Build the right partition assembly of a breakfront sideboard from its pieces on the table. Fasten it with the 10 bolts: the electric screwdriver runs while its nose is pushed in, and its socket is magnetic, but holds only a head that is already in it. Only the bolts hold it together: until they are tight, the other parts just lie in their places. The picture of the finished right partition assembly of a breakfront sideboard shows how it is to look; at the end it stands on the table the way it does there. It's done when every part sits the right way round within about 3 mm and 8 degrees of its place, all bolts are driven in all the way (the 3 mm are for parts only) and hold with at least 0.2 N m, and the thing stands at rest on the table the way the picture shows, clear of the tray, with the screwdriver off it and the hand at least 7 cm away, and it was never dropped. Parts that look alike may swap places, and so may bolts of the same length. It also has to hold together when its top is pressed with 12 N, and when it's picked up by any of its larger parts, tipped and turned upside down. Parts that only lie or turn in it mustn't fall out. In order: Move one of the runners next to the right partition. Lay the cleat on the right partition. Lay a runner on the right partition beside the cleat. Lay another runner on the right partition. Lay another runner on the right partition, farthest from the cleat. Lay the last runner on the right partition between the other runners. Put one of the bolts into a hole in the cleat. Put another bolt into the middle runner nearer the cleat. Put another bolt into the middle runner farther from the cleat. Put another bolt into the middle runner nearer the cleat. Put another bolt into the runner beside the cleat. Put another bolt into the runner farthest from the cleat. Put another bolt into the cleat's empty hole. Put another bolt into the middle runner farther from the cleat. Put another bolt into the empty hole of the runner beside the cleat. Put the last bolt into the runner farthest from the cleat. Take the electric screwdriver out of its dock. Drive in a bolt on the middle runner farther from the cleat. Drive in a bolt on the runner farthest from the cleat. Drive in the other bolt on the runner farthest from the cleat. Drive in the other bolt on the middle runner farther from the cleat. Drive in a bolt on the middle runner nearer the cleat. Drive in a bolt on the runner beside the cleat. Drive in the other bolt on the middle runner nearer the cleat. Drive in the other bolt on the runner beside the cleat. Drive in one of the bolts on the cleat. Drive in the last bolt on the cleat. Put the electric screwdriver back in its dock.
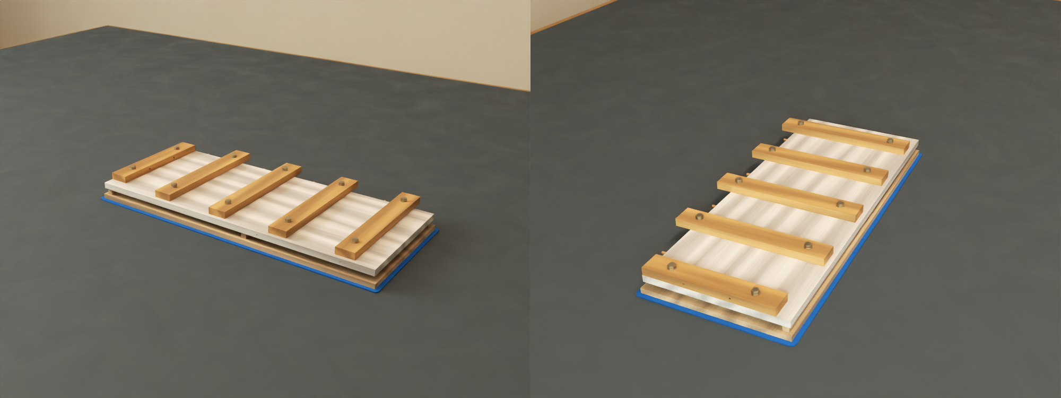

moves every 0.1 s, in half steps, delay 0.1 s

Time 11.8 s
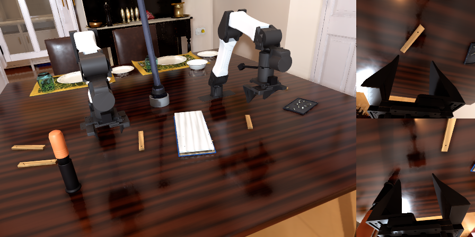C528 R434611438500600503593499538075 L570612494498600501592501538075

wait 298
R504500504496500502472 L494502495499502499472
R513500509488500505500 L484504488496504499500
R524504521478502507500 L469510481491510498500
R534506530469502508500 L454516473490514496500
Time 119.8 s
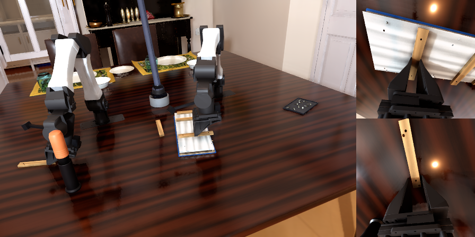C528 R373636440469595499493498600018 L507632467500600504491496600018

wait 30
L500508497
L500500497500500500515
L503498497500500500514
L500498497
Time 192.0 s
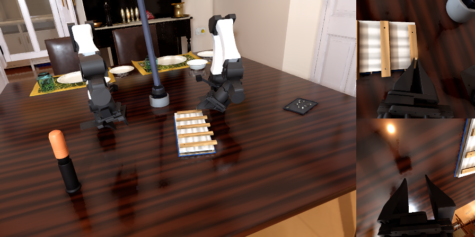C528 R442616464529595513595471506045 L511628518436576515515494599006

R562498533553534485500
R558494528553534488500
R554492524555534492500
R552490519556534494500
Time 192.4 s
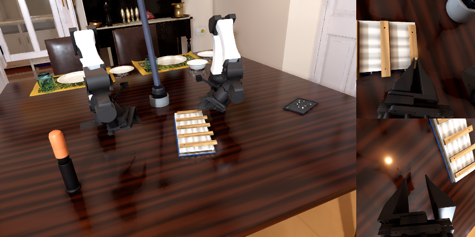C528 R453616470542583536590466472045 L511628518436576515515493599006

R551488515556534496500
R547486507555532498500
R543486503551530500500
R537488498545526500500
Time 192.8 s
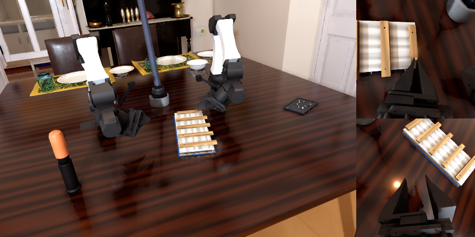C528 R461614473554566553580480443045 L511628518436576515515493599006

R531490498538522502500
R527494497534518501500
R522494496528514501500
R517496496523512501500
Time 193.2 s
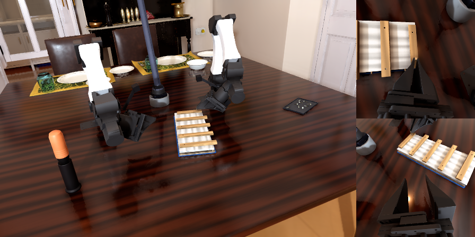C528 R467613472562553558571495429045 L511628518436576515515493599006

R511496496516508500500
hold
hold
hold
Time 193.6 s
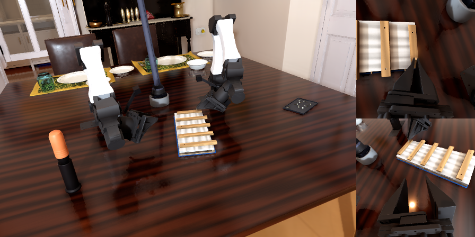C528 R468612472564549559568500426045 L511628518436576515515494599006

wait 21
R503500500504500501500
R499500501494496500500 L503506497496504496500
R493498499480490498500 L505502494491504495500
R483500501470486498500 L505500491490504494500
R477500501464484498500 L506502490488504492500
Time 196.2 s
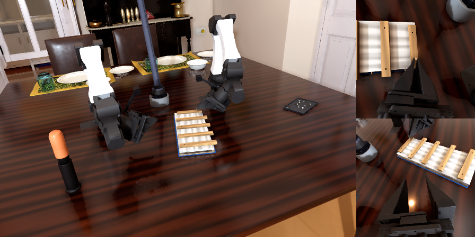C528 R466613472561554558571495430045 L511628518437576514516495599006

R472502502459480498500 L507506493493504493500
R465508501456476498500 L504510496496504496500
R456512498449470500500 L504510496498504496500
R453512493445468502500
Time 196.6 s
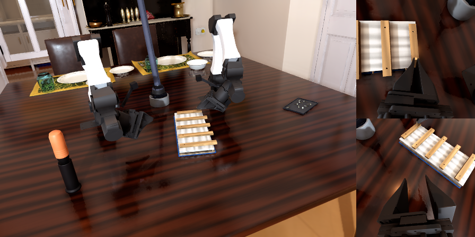C528 R460615472553569550581477446045 L511628518438577514516495599006

R450510488444466504500
R446508482444466506500
R445506475444466509500
R443504471444466509500
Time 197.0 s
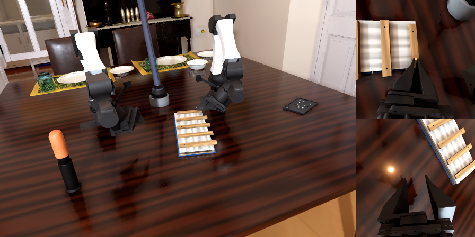C528 R451616469540586533591466478045 L511628518438577514516495599006

R441500467446466513500
R440494463446466516500
R439488460449468519500
R439484460452470519500
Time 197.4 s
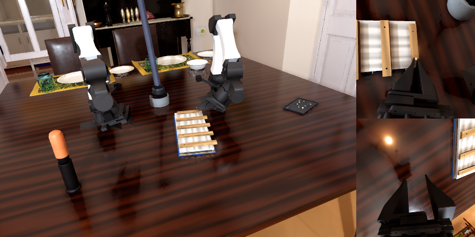C528 R440616462526596508596473511045 L511628518438577514516495599006

R442480462456474520500
R448478465462476519500
R456480469469480518500
R462482474473484516500
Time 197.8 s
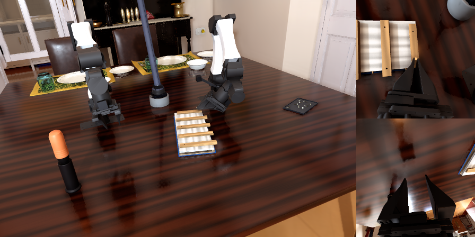C528 R430612455514598487594490532045 L511628518438577514516495599006

R469484481478490513500
R476486484484492510500
R484490488489496506500
hold
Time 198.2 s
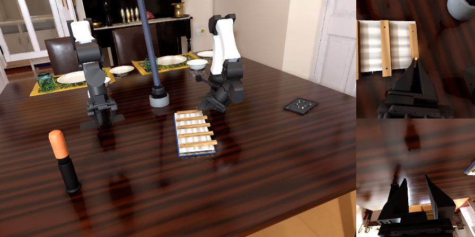C528 R426610453509597478593500538045 L511628518438577514516495599006

hold
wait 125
L503508497
L501506499496506496500
L501508499495508493500
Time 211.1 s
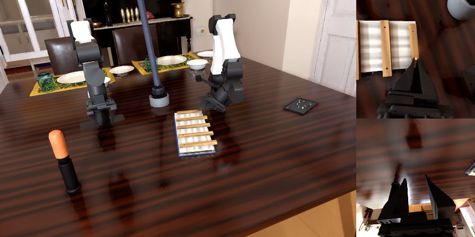C528 R426610453509597478593500538045 L511628518438577514517495598006

L501508499495508493514
L501506496496506496508
L501506496496504496500
hold
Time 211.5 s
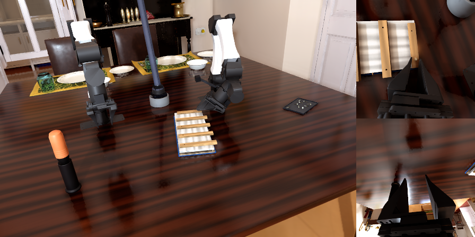C528 R426610453509597478593500538045 L511629518440578515519496598014

R498498496496498499490 L503500497497502497500
R515498489497492497500 L505484497500498500500
R534500482497486495500 L510464495500494500500
R551502473497478492500 L515448495493494499500
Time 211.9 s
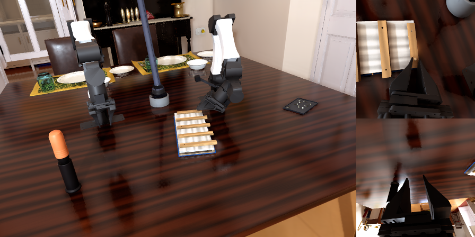C528 R428610452511597478591499541035 L511626518439578515518495598014

R567502466495470490500 L527444497484496497500
R581504462492464488500 L549464505471500488500
R593506462491458486500 L572486513459502480500
R606508465492454485500 L589500520454502470500
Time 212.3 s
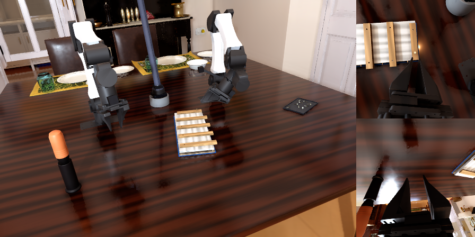C528 R442611446522595478580496560035 L520619518445583500517512598014

R616510469492450485500 L598510525452504463503
R620514475490448484500 L606516522456504456500
R622514482490448484500 L613522514462504453495
R623516491490450484500 L617524507467502450500
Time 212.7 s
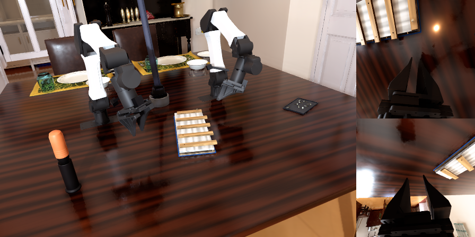C528 R463614442537591483555493583035 L540622521468591474525535590012

R626518496492450482500 L618524505473502449500
R622520507492452482500 L615522503481500452500
R623520512490454484500 L619520501487498454500
R619520520490454484500 L623514499490498454500
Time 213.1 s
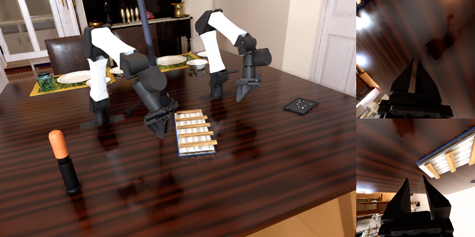C528 R486617443550586492526494596035 L563626521498592460537538585012

R611520523490456484500 L626508499492498455500
R597522527492462485500 L625506501495496458500
R584524526493468486500 L626504505499494459500
R562534523498474490500 L625502509500494460500
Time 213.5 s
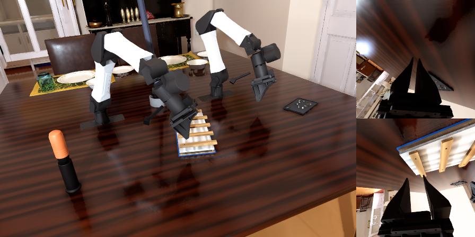C528 R503621448559581502500498600035 L586627522524587457545529584012

R545546518500480494500 L628498512500494460500
R528544511 L630498516503494460500
R516536506 L627498519506492463500
R507526507 L620498524508490464500
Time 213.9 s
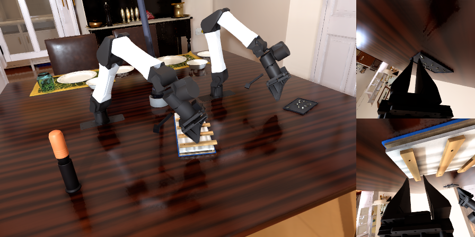C528 R509627450561579505493499600035 L609628525546579460548516586012

L614498528508490467500
L600498532508492470500
L587500531507492474500
L567514530507492480500
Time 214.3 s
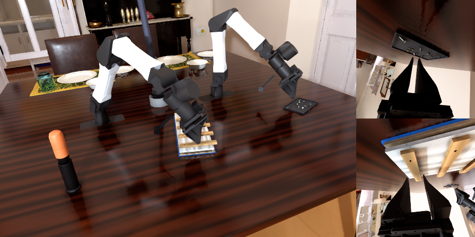C528 R509627450561579505493500600035 L627629530562571466545504589012

L548526527506494487500
L527532521507496493500
L511534515
L501528511
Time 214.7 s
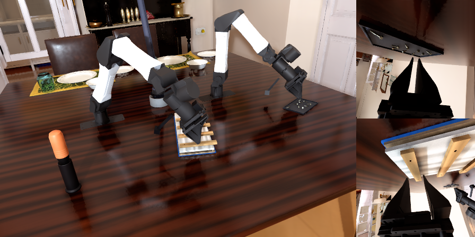C528 R509627450561579505493500600035 L633632533567567469543499590012

L499520510
L499512510503498500500
hold
hold
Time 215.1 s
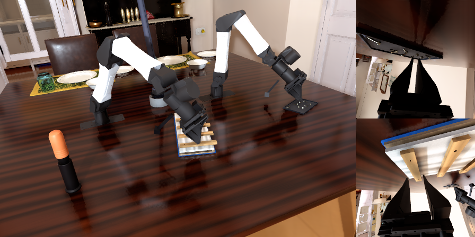C528 R509627450561579505493500600035 L633634533567567469543499590012

L501510508
hold
hold
hold
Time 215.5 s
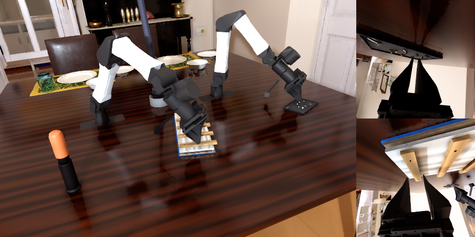C528 R509627450561579505493499600035 L633634533567567469543499590012

hold
hold
hold
hold
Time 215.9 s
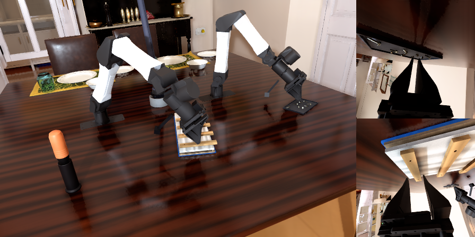C528 R509627450561579505493499600035 L633634533567567469543499590012

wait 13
R499520507 L502510507
R499524504 L503512503504502501500
R497528503500498503500 L503516503506504500500
R499528504 L504516504506504500500
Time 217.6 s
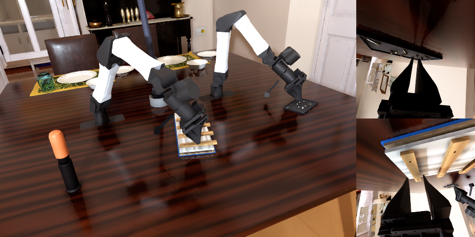C528 R509628449561579505493499600035 L632635533566568469544498590012

R497526503 L504514504506502500500
R497524503 L499516504504500501500
R497522503 L498516506503500503500
R497520503
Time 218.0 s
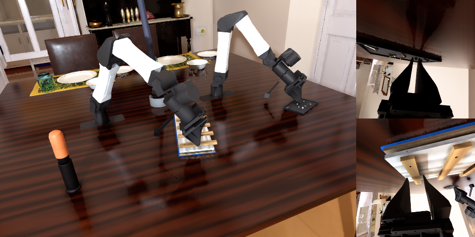C528 R509630450561579505492500600035 L633636533566568469545496589012

hold
hold
R499516501501498501465
hold
hold
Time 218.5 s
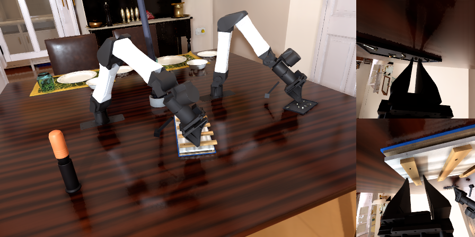C528 R508631450561579505493499600019 L633636533566568469545497589012

hold
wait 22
L495516506504500504488
R502506504503498503500
R503496508503494503500
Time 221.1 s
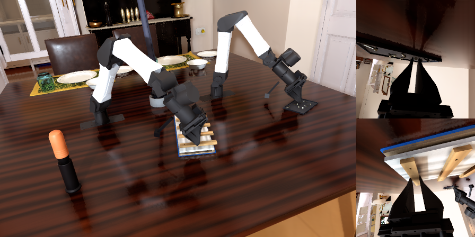C528 R508631450561579505492499600018 L633636533566568469545496589006

R502488504502494504500 L495516506
R501488499499496504500
R501492499499498504500
R501500499
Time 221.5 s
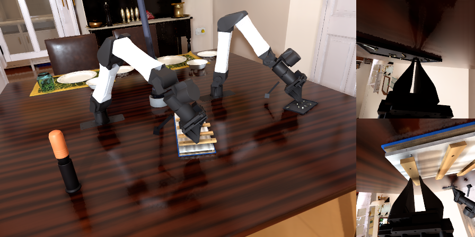C528 R508628450559581506490499600018 L633636533566568469545497589006

R501510501
R501522501
R500526500
R499528501
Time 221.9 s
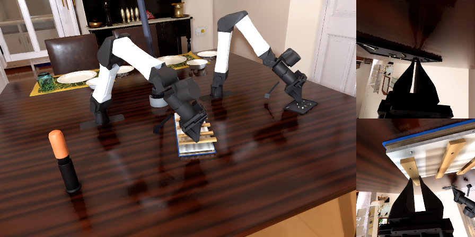C528 R508628450559581506490499600018 L633636533566568469545497589006

R499526504
hold
hold
R497518503
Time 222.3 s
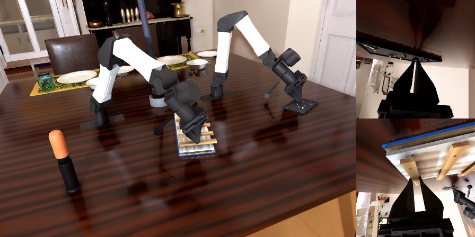C528 R508629450559581506490499600018 L633636533566568469545497589006

hold
hold
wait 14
R502514504
R506514505
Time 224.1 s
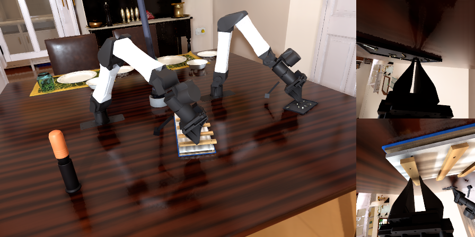C528 R508629450559581507490499600018 L633636533566568469545497589006

R506516505501498501500
R504516504
R504518501
R503520503501500501500
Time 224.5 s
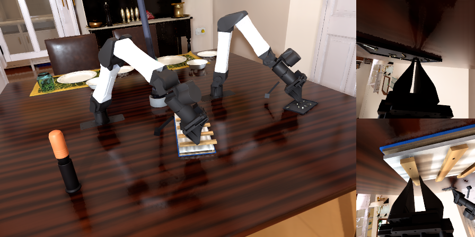C528 R509630451558581507490499599018 L633636533566568469545497589006

R502520504
hold
R499520504
hold
hold
hold
hold
hold
hold
R488524505505502507500
R469530505507504514500
R461534508507504517500
R455538508507506519500
R454538507508506521500
R452538509
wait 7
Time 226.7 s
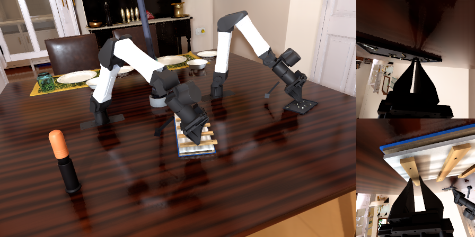C528 R508630450558581506491499600018 L633636533566568469545497589006

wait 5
R454538507
R458536508
R462534509507504517500
R458536511508504518500
R454538510508506521500
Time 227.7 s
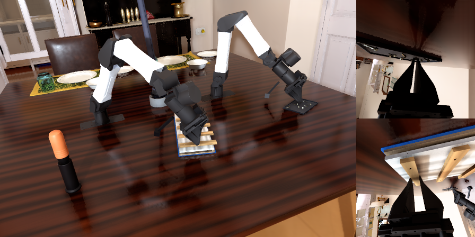C528 R508631450558581506491499600018 L633636533566568469545497589006

R451538510
R451538510510506522500
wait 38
R454534510508506521500
R473520506505504512500
R493502502501500501514
R497498500500500500500
R497500500
